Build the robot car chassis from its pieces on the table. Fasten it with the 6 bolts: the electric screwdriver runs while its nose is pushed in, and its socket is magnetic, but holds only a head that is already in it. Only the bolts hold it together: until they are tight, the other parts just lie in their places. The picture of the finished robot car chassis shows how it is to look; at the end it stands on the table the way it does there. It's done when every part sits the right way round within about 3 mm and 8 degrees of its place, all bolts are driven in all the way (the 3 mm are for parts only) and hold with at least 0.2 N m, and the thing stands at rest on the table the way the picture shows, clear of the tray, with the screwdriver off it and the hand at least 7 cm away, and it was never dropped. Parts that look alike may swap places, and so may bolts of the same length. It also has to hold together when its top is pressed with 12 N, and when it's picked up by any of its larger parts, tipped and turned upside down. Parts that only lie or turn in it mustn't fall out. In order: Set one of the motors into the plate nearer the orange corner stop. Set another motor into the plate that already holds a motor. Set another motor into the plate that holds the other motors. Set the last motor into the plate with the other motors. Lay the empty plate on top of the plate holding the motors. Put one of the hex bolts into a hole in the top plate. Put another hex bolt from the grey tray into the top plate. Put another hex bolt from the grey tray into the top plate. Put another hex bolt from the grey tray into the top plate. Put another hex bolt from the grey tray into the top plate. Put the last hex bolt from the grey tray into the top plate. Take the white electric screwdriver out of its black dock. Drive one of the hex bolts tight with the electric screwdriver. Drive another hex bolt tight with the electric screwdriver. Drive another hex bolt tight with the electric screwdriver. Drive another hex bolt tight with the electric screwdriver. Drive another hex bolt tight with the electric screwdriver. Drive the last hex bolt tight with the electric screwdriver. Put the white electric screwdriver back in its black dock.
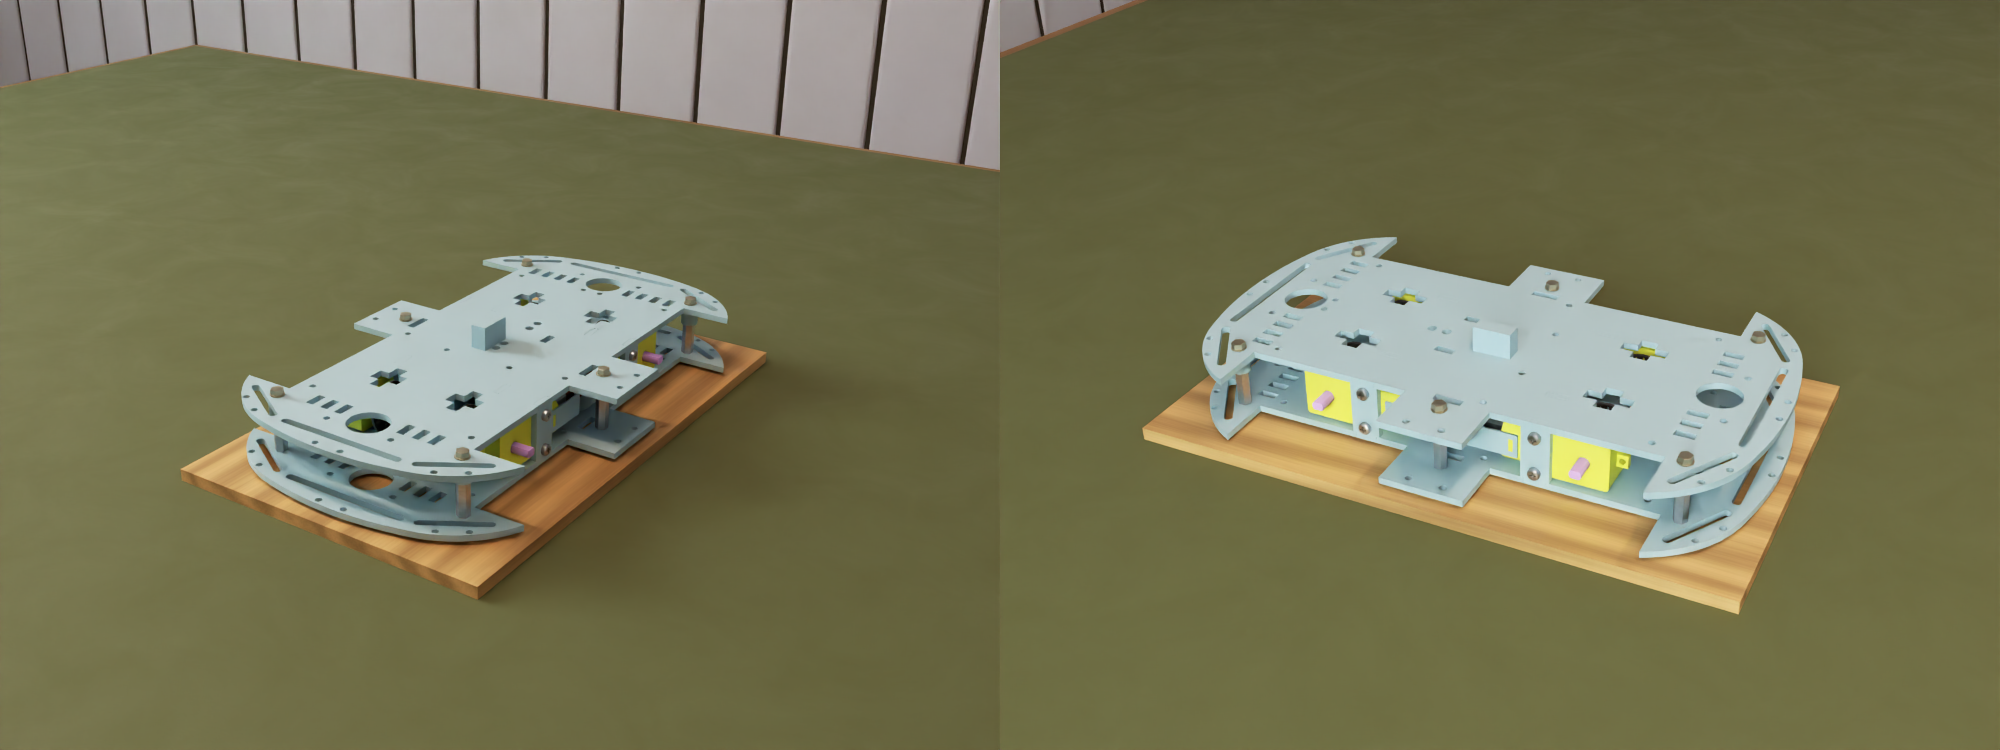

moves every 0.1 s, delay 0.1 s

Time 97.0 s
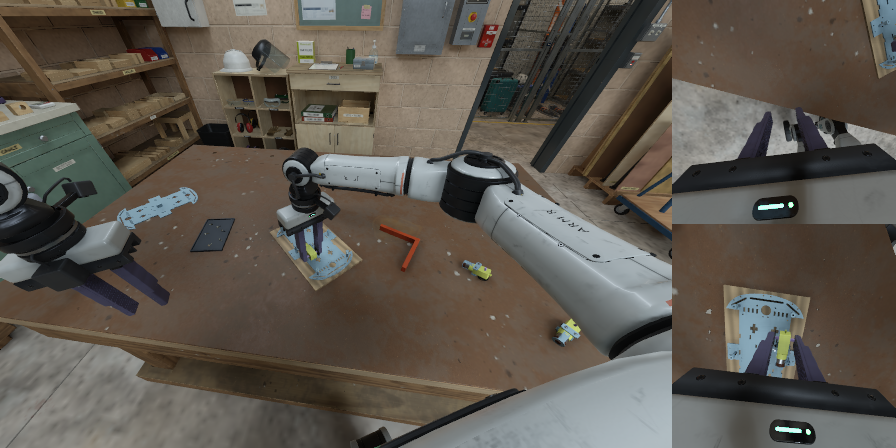C543 R482623352499600499421499439036e551546322 L411599302507600503595492530044e371526234 E482543

R501509501 L488503492
hold
R500501500
hold
hold
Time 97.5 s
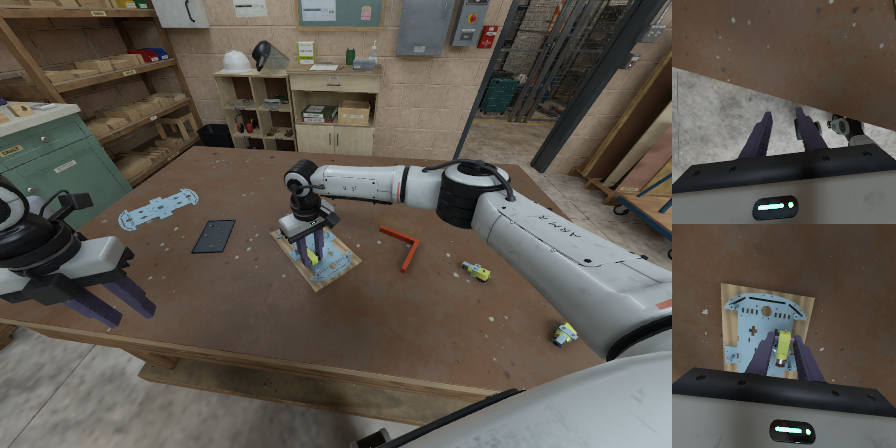C543 R482628352500600500421500439036e550549321 L406601299500600501595499530044e370527232 E482543

hold
L500500500
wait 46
R499502500501500499500
R498505501502499499500
R498506501
R499505500501500499500
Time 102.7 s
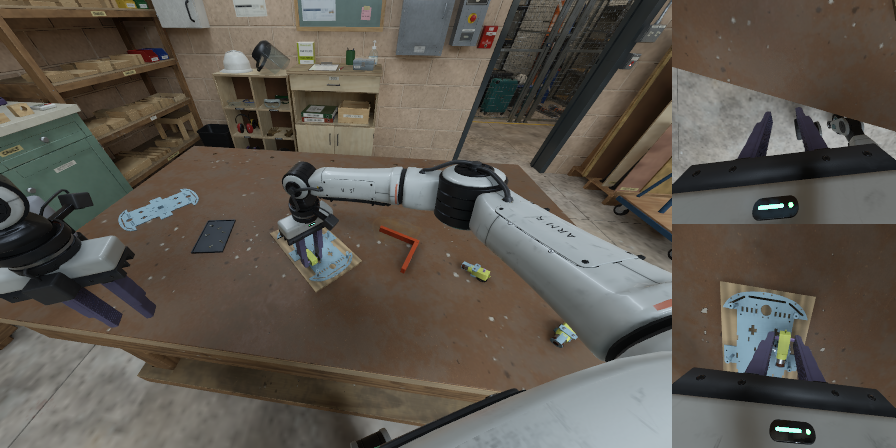C543 R482629353501600502421502438036e549549321 L406601299500600501595499530044e371527232 E482543

R500504499501500499500
hold
hold
R502503497
R502502496
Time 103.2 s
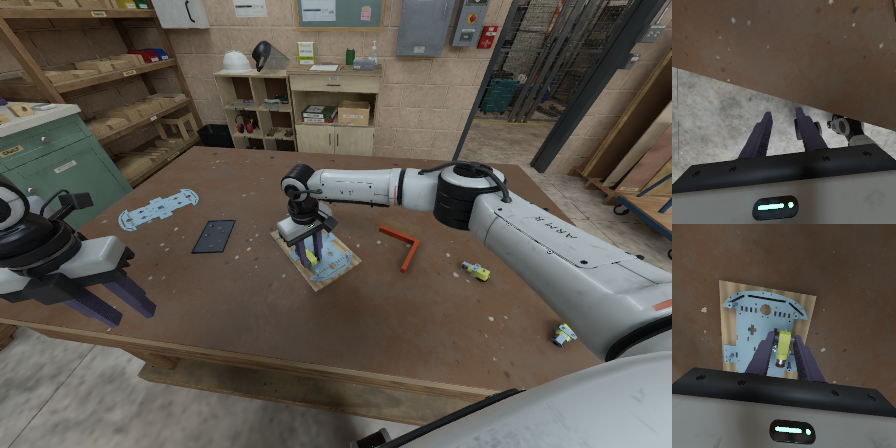C543 R481630353501600503421503439036e548550321 L406601299500600501595499530044e370527232 E482543

R503502497
R501502499
R500501501
R499502502
R499502503
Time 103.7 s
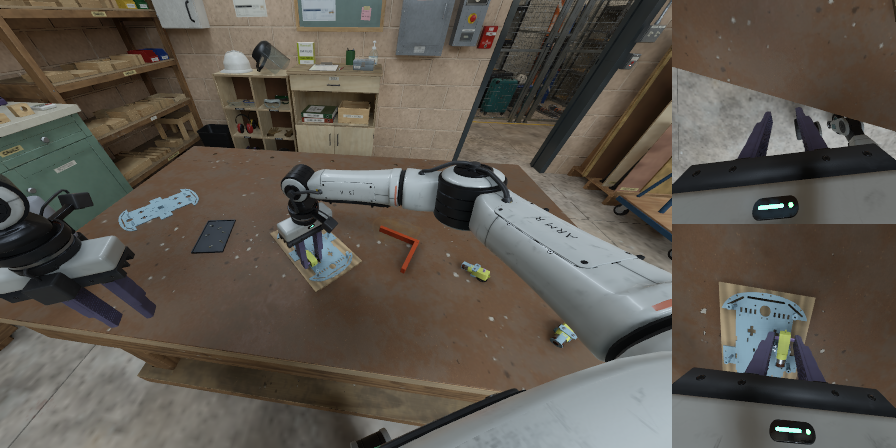C543 R482630352502600502421503438036e548550321 L406601299500600501595499530044e370527232 E482543

R500502502
R501501501
R503501501
R503502501500500501500
R502502501499500501500
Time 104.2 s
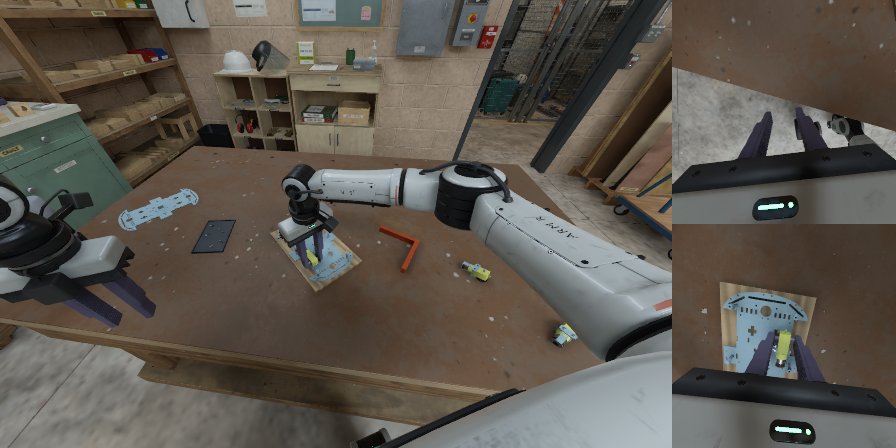C543 R482630352501600502422502438036e550550321 L406601299500600501595499530044e370527232 E482543

R501501503498500502500
R500501502
R500501500500501501500
R500502500
R500503501
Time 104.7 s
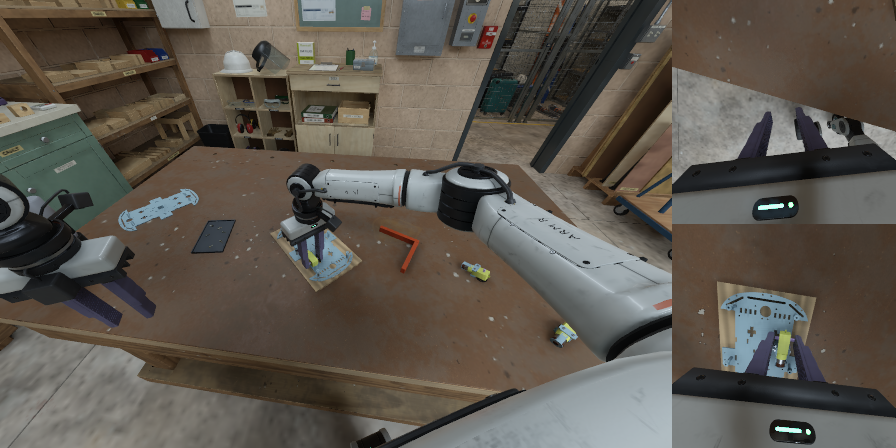C543 R482630353498600500421499439036e551550321 L406601299500600501595499530044e370527232 E482543

R500503502
hold
hold
R500503502500500500500
hold
hold
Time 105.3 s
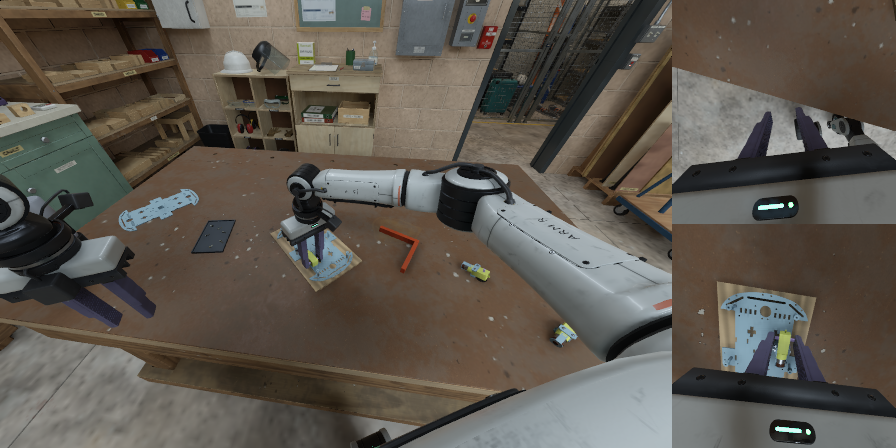C543 R482630353498600500421499438036e550550322 L406601299500600501595499530044e370527233 E482543

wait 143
R500503501500500500514
hold
hold
hold
hold
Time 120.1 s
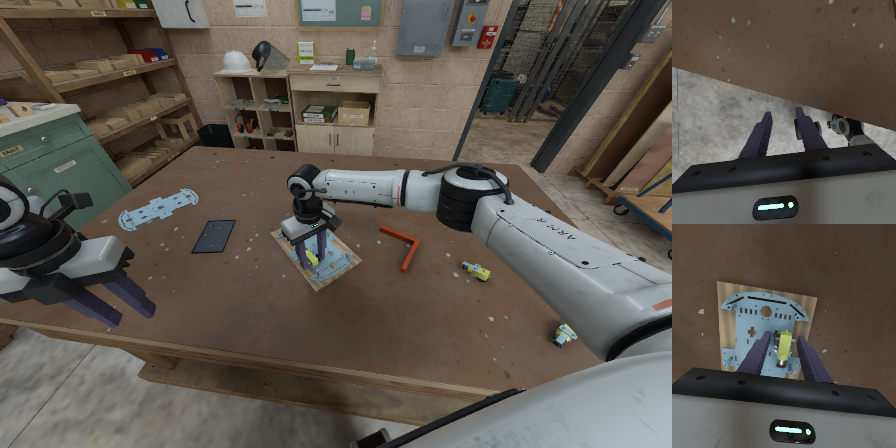C543 R482631353499600500421499438050e550551321 L406601299500600501595499530044e370527232 E482543

R499492499
R499482499500500500494
R504475500500502500500
R511473501500506500500
R525479501500512500504
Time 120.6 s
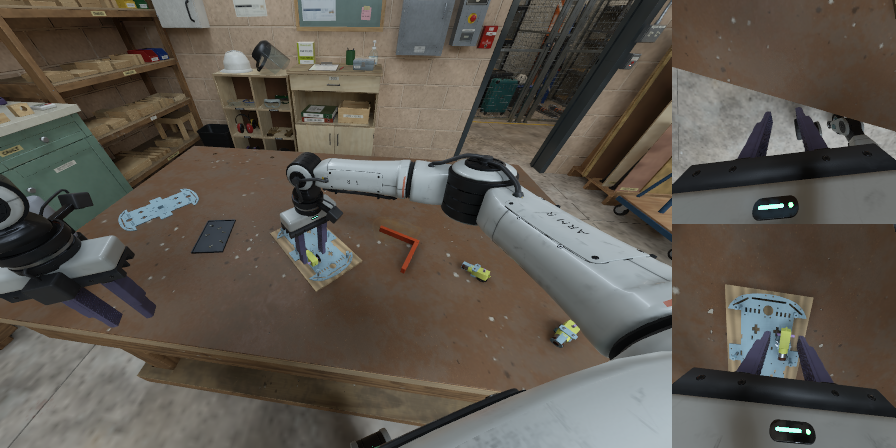C543 R484621353498600500419499442044e554546322 L406601299500600501595499530044e371527232 E482543

R541491502499520500500
R550498502499525500500
R552499501499526500500
R552499501499526500500
R551500501499526499500
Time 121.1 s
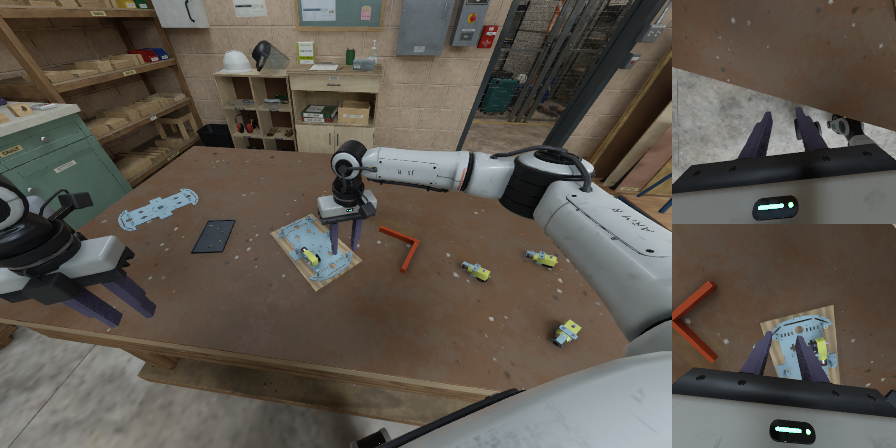C543 R511618354498600501401498484044e579544320 L406601299501600501595499530044e370527232 E482543

R550501501499526499500
R548501501499526500500
R548500501499525500500
R549499502499525499500
R550499503499526499500
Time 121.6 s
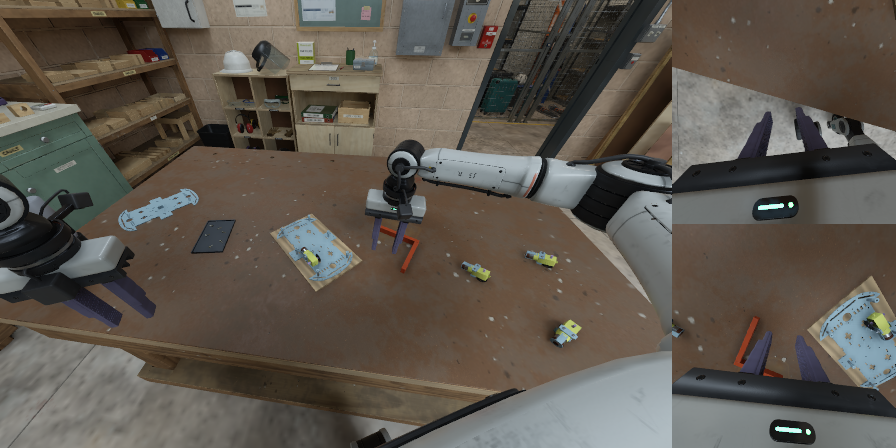C543 R538618355499600501406498533044e599544311 L406601299501600501595499530044e370527232 E482543

R551499503499526500500
R552498502499526500500
R552497502500526499500
R552498503500526499500
R551499503500526500500
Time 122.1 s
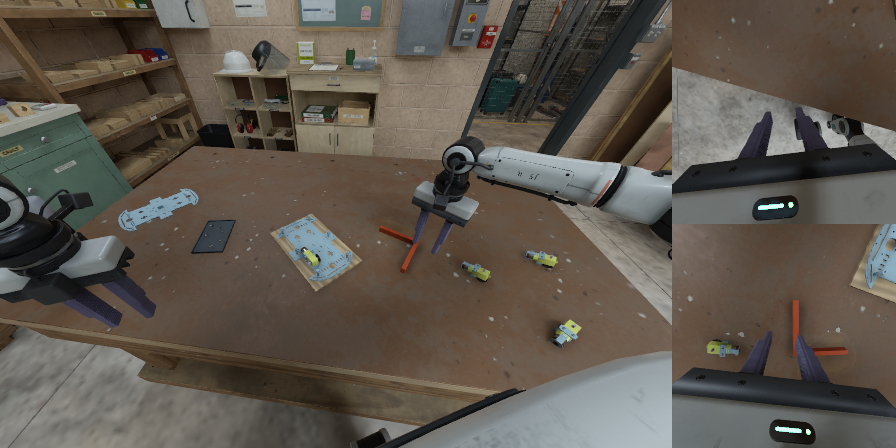C543 R567617357499600501434499575044e615542298 L406601299500600501595499530044e370527232 E482543

R550499503499526500500
R549499502499525499500
R549499502500525499500
R550498502500526500500
R551498502500526500500
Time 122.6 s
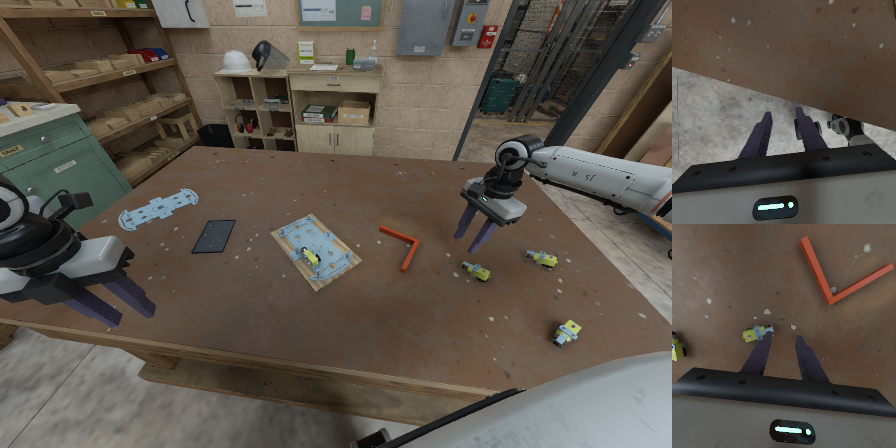C543 R595616358499600500479500598044e623541288 L406601299500600501595499530044e370527232 E482543

R551500501500526499500
R551501501500526499500
R551501502500526499500
R550500502500525499500
R550499502500525499500
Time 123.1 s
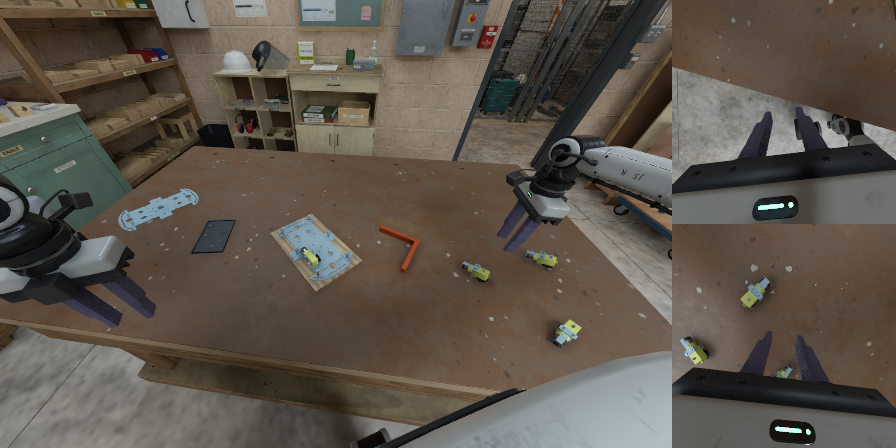C543 R623617359499600500528500596044e625540284 L406601299500600501595499530044e370527232 E482543

R548500502501525499500e498497504
R543504502501522499500
R533509501500517499500
R521515501500511499500 L500501500499500500500
R510517501500505499500
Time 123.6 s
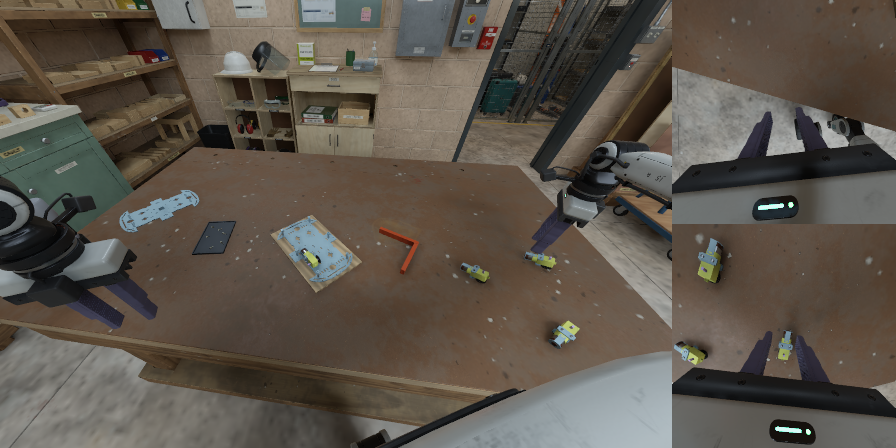C543 R644622359499600500561500579044e623543288 L406603299500600500595500530044e371527233 E482543

R505517500500502499500
R502512500
R501505500
hold
hold
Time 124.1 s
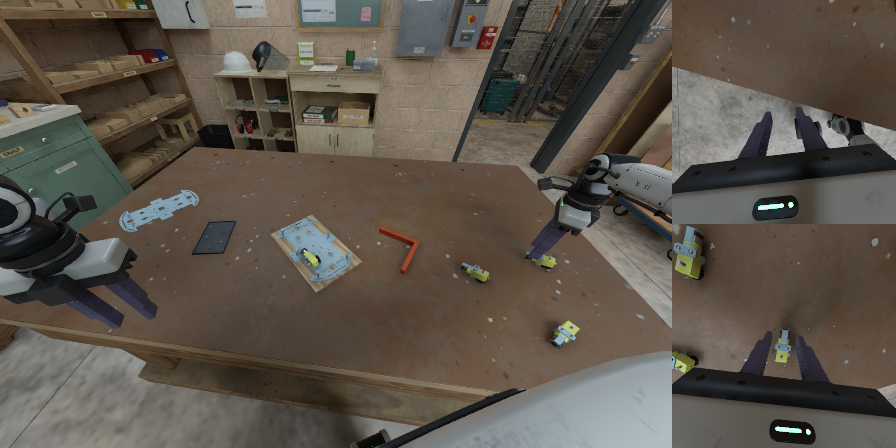C543 R645627359500600500563500578044e621544290 L406603299500600500595500530044e371527233 E482543

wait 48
R500502501
R500506501
R499510501
R500512501
R501512501
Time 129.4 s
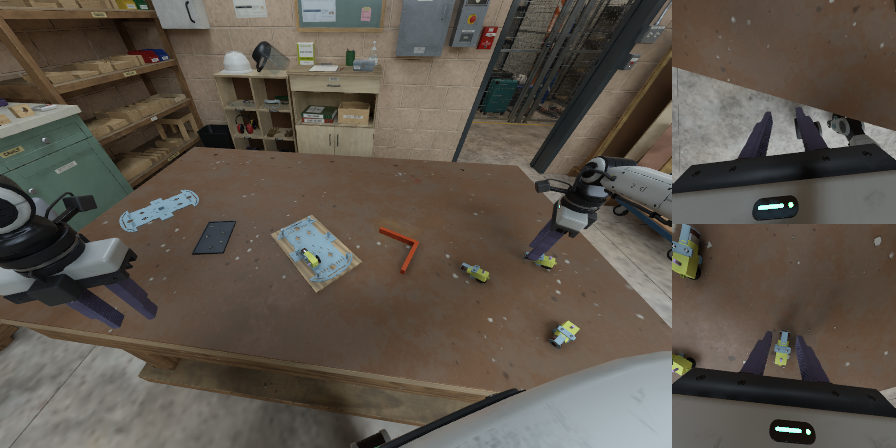C543 R645630360500600500563500578044e620546291 L406603299500600500595500530044e371527233 E482543

R500512500
R499510500
R499505500
hold
hold
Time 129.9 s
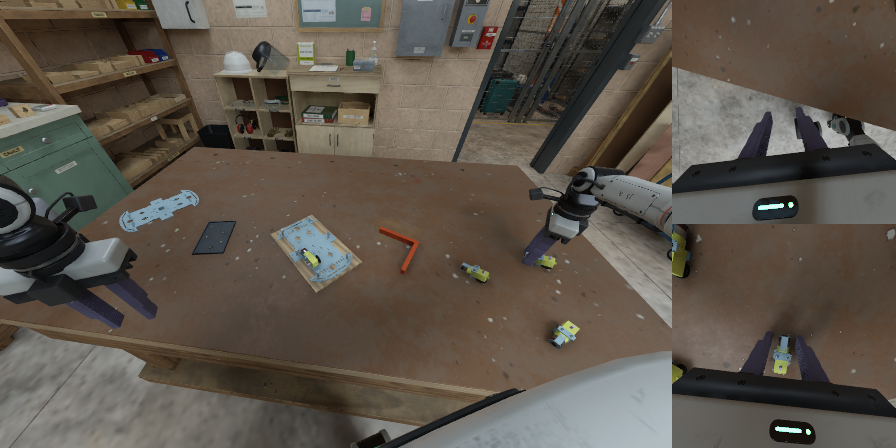C543 R645635360500600500563500578044e619548292 L406603299500600500595500530044e371527233 E482543

R500500500500500500460
R500500500500500500460
R500500500500500500460
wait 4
R500500500500500500473
hold
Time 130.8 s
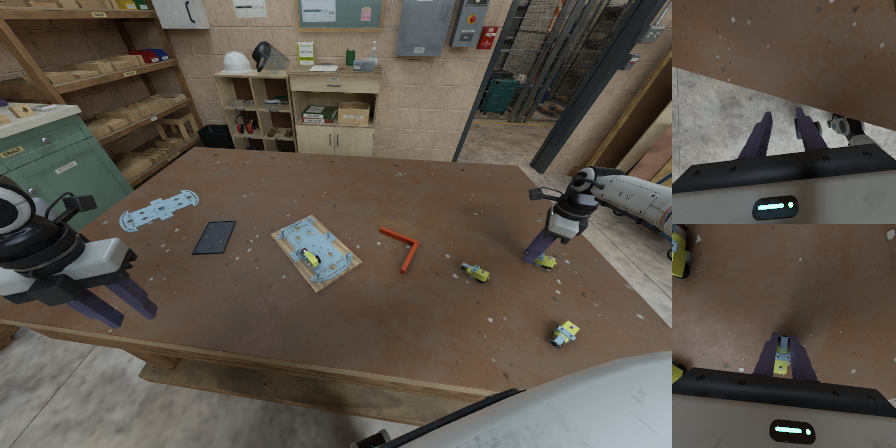C543 R645635360500600500563500578022e619548292 L406603299500600500595500530044e371527233 E482543

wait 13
R500498500
R500489501
R500476501
R500464499
R500458499
R500464499
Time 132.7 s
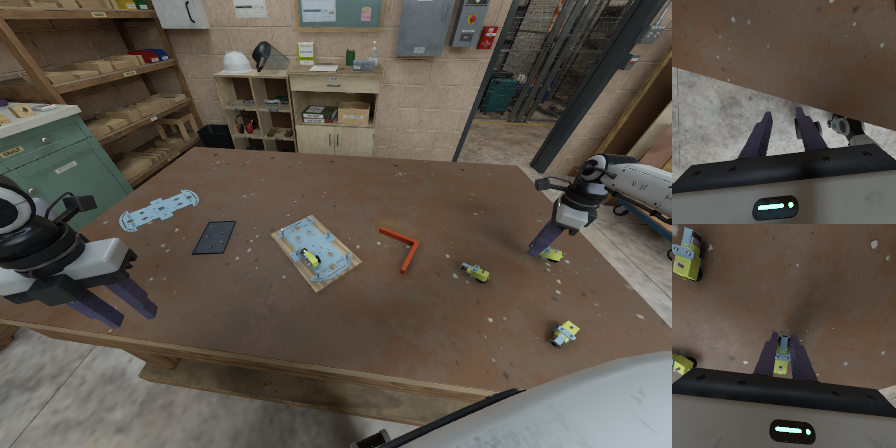C543 R645622360501600500563499578022e622542289 L406603299500600500595500530044e371527233 E482543

R500474499
R500486500
hold
hold
hold
